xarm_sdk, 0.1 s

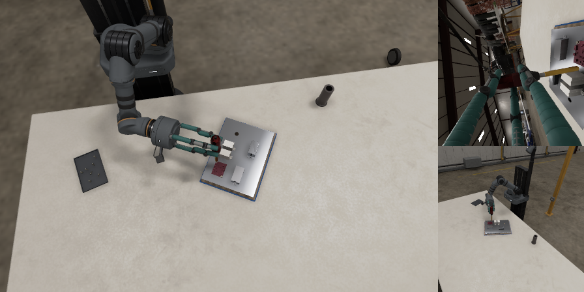R 585 311 190, 43 90 -1, 45 -23 -86, 45. Base. Camera 935 288 1002, -40 4 -92, 14 99 -2
arm.set_servo_cartesian([584.7, 311.1, 189.8, -90.8, -30.2, -25.1])
arm.set_gripper_position(300)
base.move(0.0, 0.0, 0.0)

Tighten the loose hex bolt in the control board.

arm.set_servo_cartesian([582.1, 310.3, 182.3, -90.5, -30.2, -26.2])
arm.set_gripper_position(199)
base.move(-0.1, 0.0, 0.0)
